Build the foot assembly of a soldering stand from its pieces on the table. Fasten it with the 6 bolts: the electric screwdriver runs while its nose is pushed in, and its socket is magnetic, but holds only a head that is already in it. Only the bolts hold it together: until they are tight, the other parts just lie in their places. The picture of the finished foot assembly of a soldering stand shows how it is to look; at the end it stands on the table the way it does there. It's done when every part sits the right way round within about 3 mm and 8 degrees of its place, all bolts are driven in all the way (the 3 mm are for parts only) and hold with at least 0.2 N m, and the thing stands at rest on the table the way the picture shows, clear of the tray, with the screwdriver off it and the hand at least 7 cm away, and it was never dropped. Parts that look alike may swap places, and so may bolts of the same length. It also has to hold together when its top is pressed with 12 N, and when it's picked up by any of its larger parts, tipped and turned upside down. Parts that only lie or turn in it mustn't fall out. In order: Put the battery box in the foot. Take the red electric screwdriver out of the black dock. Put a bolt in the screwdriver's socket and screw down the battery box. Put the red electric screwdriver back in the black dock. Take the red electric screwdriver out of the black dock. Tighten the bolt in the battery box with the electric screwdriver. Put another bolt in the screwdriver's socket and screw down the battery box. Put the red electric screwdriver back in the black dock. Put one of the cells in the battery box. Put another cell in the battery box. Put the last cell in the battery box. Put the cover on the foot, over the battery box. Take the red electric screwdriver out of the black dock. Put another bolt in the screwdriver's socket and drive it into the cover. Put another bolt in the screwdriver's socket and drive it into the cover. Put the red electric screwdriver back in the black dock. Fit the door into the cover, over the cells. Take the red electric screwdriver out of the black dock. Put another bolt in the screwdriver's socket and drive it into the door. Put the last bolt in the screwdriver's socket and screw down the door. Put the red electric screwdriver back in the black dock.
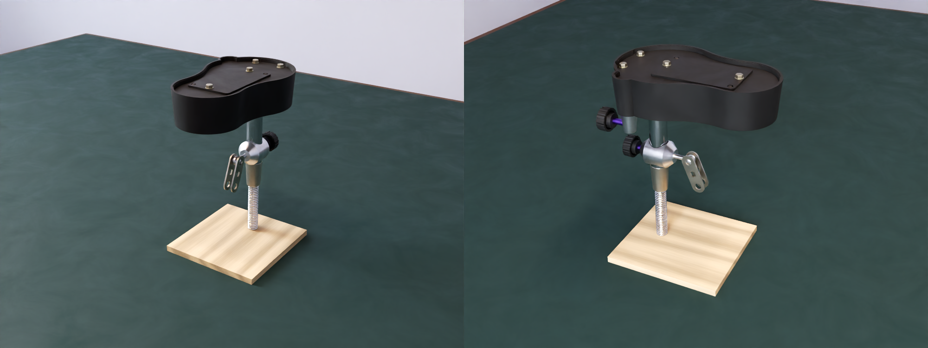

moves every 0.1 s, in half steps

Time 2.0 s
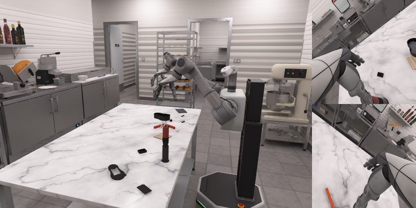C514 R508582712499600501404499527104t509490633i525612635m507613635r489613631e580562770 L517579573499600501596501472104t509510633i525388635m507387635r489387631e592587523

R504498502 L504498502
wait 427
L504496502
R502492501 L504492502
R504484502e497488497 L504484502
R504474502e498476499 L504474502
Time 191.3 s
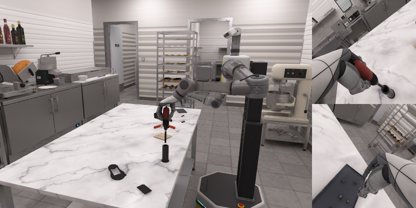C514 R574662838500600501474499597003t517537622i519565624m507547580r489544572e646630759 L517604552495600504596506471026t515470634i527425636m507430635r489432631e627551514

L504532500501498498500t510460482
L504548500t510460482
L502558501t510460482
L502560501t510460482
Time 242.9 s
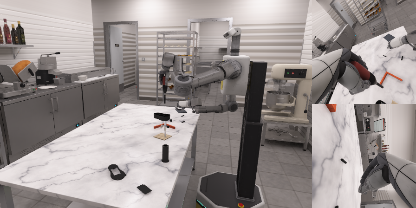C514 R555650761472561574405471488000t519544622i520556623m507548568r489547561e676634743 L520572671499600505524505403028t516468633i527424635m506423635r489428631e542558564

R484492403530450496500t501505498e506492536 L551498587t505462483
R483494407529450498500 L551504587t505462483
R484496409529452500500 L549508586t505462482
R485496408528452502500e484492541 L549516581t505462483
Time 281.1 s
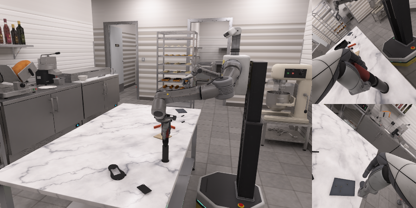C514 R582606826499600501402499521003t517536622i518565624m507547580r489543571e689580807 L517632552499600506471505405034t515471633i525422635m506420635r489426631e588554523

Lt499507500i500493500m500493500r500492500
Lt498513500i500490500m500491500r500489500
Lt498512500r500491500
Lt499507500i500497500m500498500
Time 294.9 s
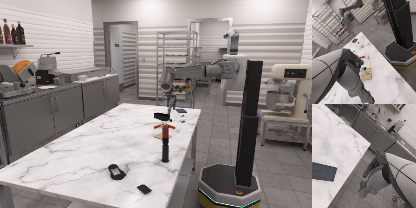C514 R593606866499600501402499521003t517536622i518565624m507547580r489543571e700581847 L528603591499600506471505404071t509507634i518390635m506450595r488454593e602535561

Lm501503487r501503482
Lm500500494r500501493
Lr500499495
Lm500500499
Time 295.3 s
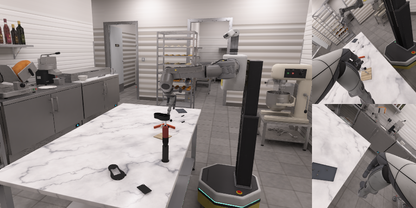C514 R593606866499600501402499521003t517536622i518565624m507547580r489543571e700581847 L528603591499600506471505404073t509510633i516388634m506453580r489457573e602535561

Lt500498501i500502501
L503494508t500499500i500500501
L507490519t500499500i500503501
L510484537500502500500t500499500i500505501
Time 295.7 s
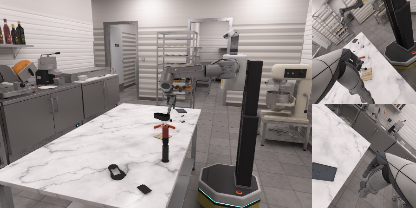C514 R593606866499600501402499521003t517536622i518565624m507547580r489543571e700581847 L528602593499600506471505405071t509509633i516390635m507453580r489456571e602534561

L511478558500504500500t500489503i500513503m500500498r500500498
L513478578500504500500t500475504i501524503m500500496r500500497
L515484592500504500500t500465502i501532500r500500497
L516490597500506500500t500465499i502531497m500500497r500500497
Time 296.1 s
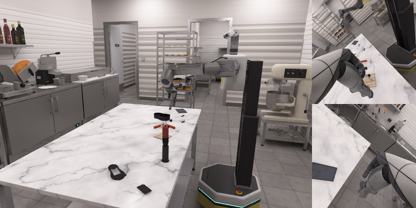C514 R593606866499600501402499521003t517536622i518565624m507547580r489543571e700581847 L530598608499600505468504405032t512485637i517422639m507453577r489456569e601533561

L516496597502506501500t500468494i502523494m500500497r500500497
L517500600502504501500t498486496i501504497m500500499r500500499e476526509
L517502598502504501500t498497498i499495498m500500502r500500502
L517504598503504499500i498494501m500500505r500500505
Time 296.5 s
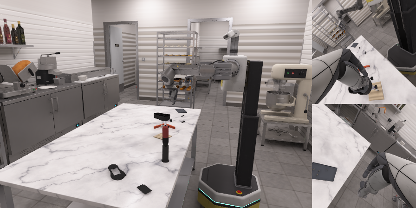C514 R593606866499600501402499521003t517536622i518565624m507547580r489543571e700582847 L533599629499600504464503407000t517460633i519440635m507453576r489456567e596538563

L518506600503506499500t499504501i498495501m500500502
L518510600t499507501i498494501m500500502
L516510601502504501500t500502500i500498500m500500502e454548530
L517512600502506501500t499503500i499497500
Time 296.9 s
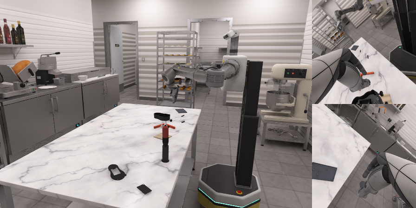C514 R593606866499600501402499521003t517536622i518565624m507547580r489543571e700581847 L536601650500600504461504408006t516466634i517434636m507453580r489456571e588548568

L517514600502506501500t500499500i500499500
L517516600502504501500t499504500i499496500
L517514600502504501500t500501500i500499500
L519514599502504501500t499504500i499496500
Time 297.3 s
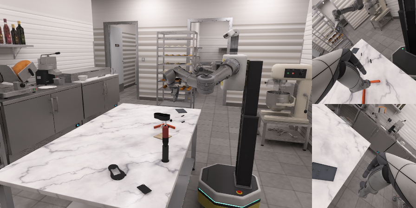C514 R593606866499600501402499521003t517536622i518565624m507547580r489543571e700581846 L539604671501600504458504409009t516468634i517432635m507453581r489456571e577559577

L518512596502504501500t499506500i500494500
L516514595502506501500t499509500i500490500
L515518592500506500500t499510500i500489500
L515520594500504500500
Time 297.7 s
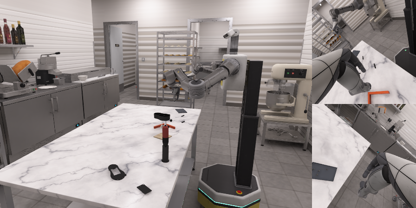C514 R593606866499600501402499521003t517536622i518565624m507547580r489543571e700581846 L543607692501600504454504411023t514476634i517422636m507453581r489456571e566569591

L514520596502504501500t499504500
L516522597502504501500
L514524596502504501500
L514526596502506501500
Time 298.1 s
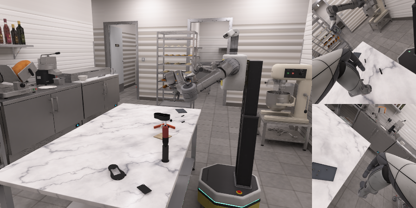C514 R593606866499600501402499521003t517536622i518565624m507547580r489543571e700581846 L545612713502600504451504413028t514480634i516418635m507453581r489456571e557577609

L516528597
L516530595501504503500
L515532592501504503500
L514534590502506501500
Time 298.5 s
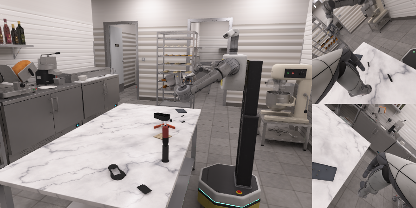C514 R593606866499600501402499521003t517536622i518565624m507547580r489543571e700581846 L548618733502600503448504415028t513480634i516418635m507453581r489456571e553583628

L515536588
L514538590502504501500
L514538592500504500500
L514540590500506500500
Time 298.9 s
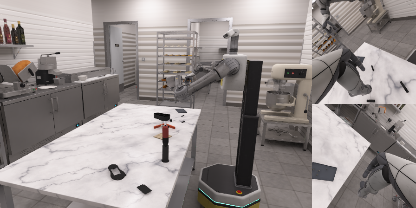C514 R593606866499600501402499521003t517536622i518565624m507547580r489543571e700581846 L551626753503600503445504417028t513480634i516418635m507453581r489456571e552587647

L515542588
L515546584501504503500
L514550581501504503500
L513556578502504501500
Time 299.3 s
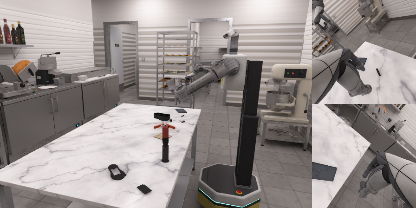C514 R593606866499600501402499521003t517536622i518565624m507547580r489543571e700581846 L554636772503600502442503419028t513480634i516418635m507453581r489456571e554590667

L510564575502504501500
L509566563502504501500
L509568548502504501500
L506562531
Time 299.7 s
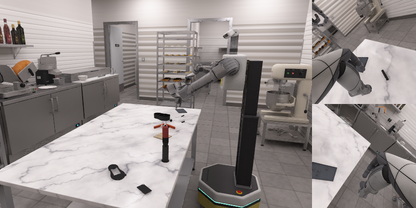C514 R593606866499600501402499521003t517536622i518565624m507547580r489543571e700581846 L557650786504600502439504421028t513480634i516418635m507453581r489456571e561592683

L503552519503502503500
L500538509501502503500
L502524505
L502512501
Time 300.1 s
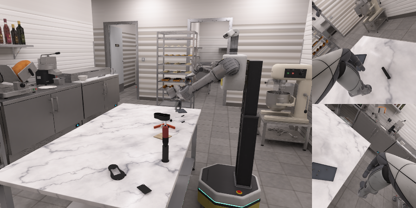C514 R593606866499600501402499521003t517536622i518565624m507547580r489543571e700581846 L557658789503600502438504422028t513480634i516418635m507453581r489456571e565593689

L501504498502500501500
hold
hold
hold
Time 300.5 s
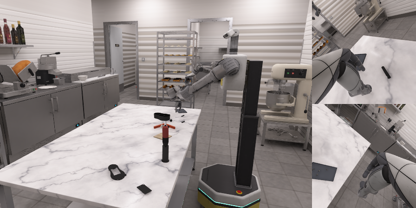C514 R593606866499600501402499521003t517536622i518565624m507547580r489543571e700581846 L557659790503600503438504422028t513480634i516418635m507453581r489456571e565593689

hold
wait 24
L506498496
L510502492
L518508484
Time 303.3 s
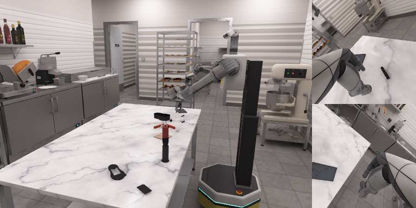C514 R593606866499600501402499521003t517536622i518565624m507547580r489543571e700581846 L558660789503600503438504422028t513480634i516418635m507453581r489456571e565594688

L528514477
L536518473
L540520470
L537522471
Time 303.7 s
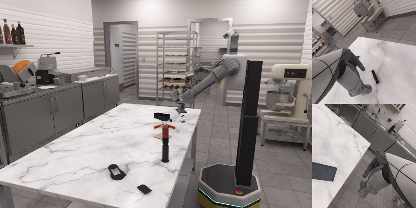C514 R593606866499600501402499521003t517536622i518565624m507547580r489543571e700581846 L565664783503600503438504422028t513480634i516418635m507453581r489456571e567599681

L529524476
L518522484
L510518492500502500500
L504512495
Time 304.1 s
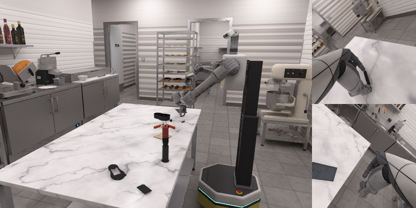C514 R593606866499600501402499521003t517536622i518565624m507547580r489543571e700581846 L568668781503600503438504422028t513480634i516418635m507453581r489456571e568603678

L503506497
L503504499
hold
hold
hold
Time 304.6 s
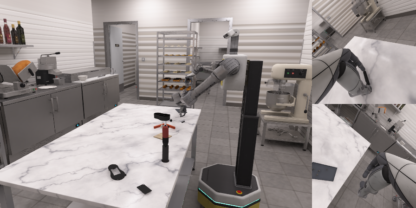C514 R593606866499600501402499521003t517536622i518565624m507547580r489543571e700581846 L568669781502600502437503422030t513481634i516418635m507453581r489456571e569603679

L502502496500500500500
hold
Lt500499499
Lt501497500i500501500
Lt501494500i500504500
Lt501495500i500505500
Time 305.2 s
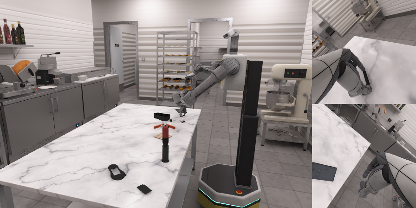C514 R593606866499600501402499521003t517536622i518565624m507547580r489543571e700581846 L568669781502600502437503422028t513481634i516419636m507453580r489456571e569603679

L501502498t501495500i500505500
Lt501495500i500505500
Lt500499500i500501500
Lt500494499i500505499m500500498r500500499
Lt500493499m500500496r500500497
Lt501492499i501506499
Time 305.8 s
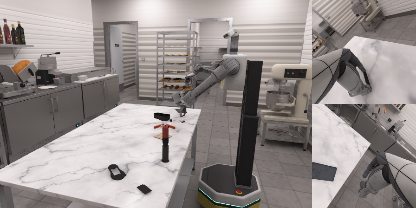C514 R593606866499600501402499521003t517536622i518565624m507547580r489543571e700581846 L568669781502600502437503422026t514480634i516424635m507453578r489456570e569603679

Lt501492499m500500497r500500497
Li500505499m500500497r500500497
Lt501492499m500500497r500500497
Lt501493499m500500497r500499497
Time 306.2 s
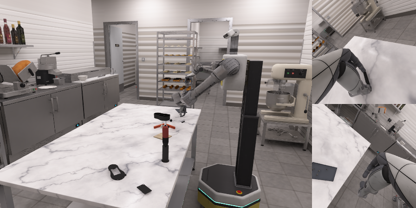C514 R593606866499600501402499521003t517536622i518565624m507547580r489543571e700581846 L568669781502600502437503422025t514480634i516424635m507453574r489456566e569603679

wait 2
Lt501492499m500499499
Lt501492499
Lt501492499
Lt501492499
Lt501492499
Lt501492499
Lt500492499
Lt500492499
L501500498t500492499
L501496498t500492499
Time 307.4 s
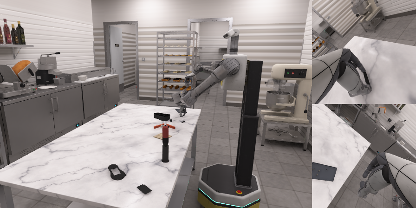C514 R593606866499600501402499521003t517536622i518565624m507547580r489543571e700581846 L568669781502600502437503422025t514480634i516424635m507452572r489455564e569603679

L500486496501498498500t500493499
L498472490501496498500t500493499i501505499
L492456479500492496500t500493499
L487444466501488492500t500493499i501506499e472488459
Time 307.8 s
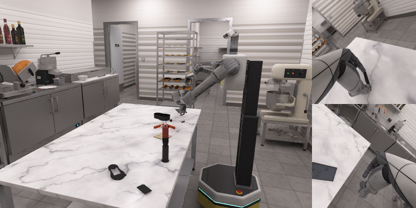C514 R593606866499600501402499521003t517536622i518565624m507547580r489543571e700581846 L568664779504600502440504420025t514479634i516424635m507452572r489455564e567602675

L480436452501484487500t500494499
L474434440500478485500t500494499
L469434431499476482500t500494499
L467438428499474482500t500494499
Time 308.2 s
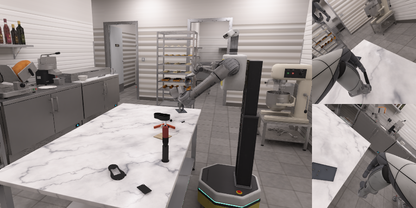C514 R593606866499600501402499521003t517536622i518565624m507547580r489543571e700581846 L563650768513599504453510412025t514479634i516424635m507452572r489455564e562601660

L466442425499472482500t500494499
L466446423500472480500t500494499
L465450421500472480500t500494499
L465452421500472480500t500494499
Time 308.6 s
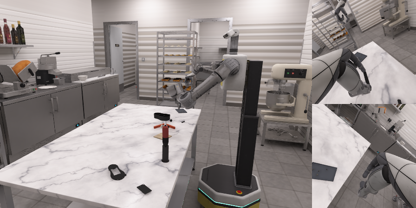C514 R593606866499600501402499521003t517536622i518565624m507547580r489543571e700581846 L556639753524597508473515405025t514479634i516424635m507452572r489455564e561599642

L464454418499472482500t500494499
L465456416499472482500t499494499
L465460416499472482500t499494499
L468462415499472482500t499494499
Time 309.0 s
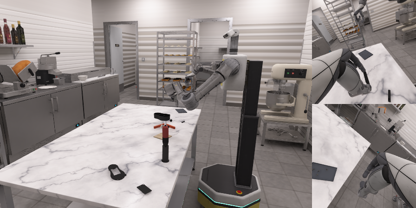C514 R593606866499600501402499521003t517536622i518565624m507547580r489543571e700581846 L548629736533593514496517401025t514479634i516424635m507452572r489455564e563597624

L466462415499472482500t499494499
L465464412498470484500t499494499
L464468409500470485500t499494499
L461472406500470485500t499494499
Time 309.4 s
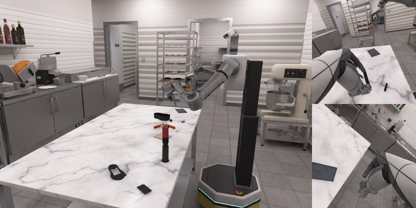C514 R593606866499600501402499521003t517536622i518565624m507547580r489543571e700581846 L541622718540589522519516403025t514479634i516424635m507452572r489455564e568592607

L463476407499472487500t499494499
L463478407498472486500t499494499
L462482408499472487500t499494499
L460486408499472488500t499494499
